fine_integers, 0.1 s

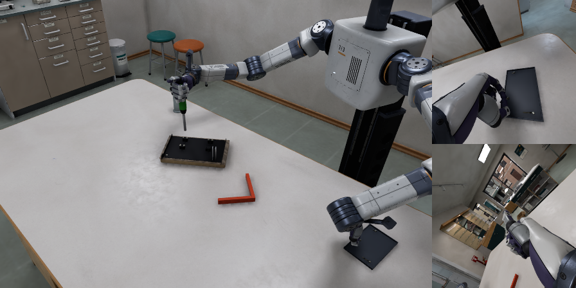R 697 -183 294, -7 100 6, 100 6 1, 0, tips 54 100 78, 22 34 62, 5 29 63, -11 30 68, -28 41 74. L 389 447 27, -15 20 -97, 74 67 2, 0, tips 18 -40 106, 20 -52 108, 6 -45 62, -10 -43 56, -22 -42 51. Base. Camera 1033 867 856, -32 -74 -59, -92 39 0
69727,-18330,29427,-11107,-12012,-11982,0,5410,10036,7779,2238,3442,6161,543,2871,6275,-1074,3027,6843,-2800,4094,7449,38946,44710,2743,-11785,-26745,-1782,0,1793,-3990,10623,2017,-5218,10806,649,-4503,6236,-1036,-4266,5604,-2186,-4158,5094,0,0,0

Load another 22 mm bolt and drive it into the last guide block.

69507,-14633,31809,-11287,-10965,-11747,0,5409,10036,7785,2247,3553,6074,549,3201,5869,-1093,3223,6419,-2803,4094,7266,39534,43382,3849,-13639,-26069,-2656,0,1860,-4443,10391,1995,-4880,10595,647,-4505,6227,-1048,-4281,5571,-2143,-4162,5095,-3,2,1
